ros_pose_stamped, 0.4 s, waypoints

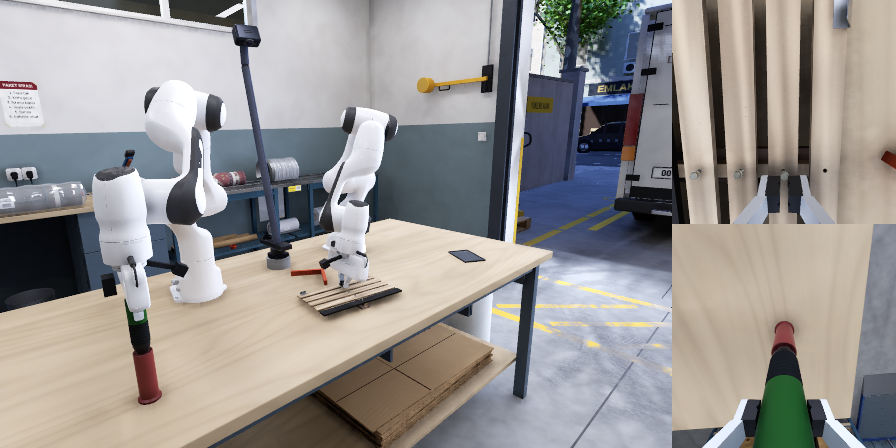R 526 -661 970, -1 0 -100, 99 -12 -1, 37. L 410 6 802, -3 -24 -97, -99 14 0, 6. Camera 1359 -818 1316, -74 63 -23, 65 76 -3
right_pose: {position: {x: 0.5257, y: -0.6608, z: 0.9703}, orientation: {x: -0.749, y: -0.662, z: 0.005, w: 0.003}}
right_gripper: {position: 0.0368}
left_pose: {position: {x: 0.4104, y: 0.0057, z: 0.8025}, orientation: {x: 0.653, y: -0.748, z: 0.079, w: 0.091}}
left_gripper: {position: 0.0060}

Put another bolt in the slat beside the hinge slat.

right_pose: {position: {x: 0.5264, y: -0.6608, z: 0.9703}, orientation: {x: -0.750, y: -0.662, z: 0.002, w: -0.002}}
right_gripper: {position: 0.0000}
left_pose: {position: {x: 0.4108, y: 0.0094, z: 0.7988}, orientation: {x: 0.640, y: -0.734, z: 0.151, w: 0.173}}
left_gripper: {position: 0.0001}
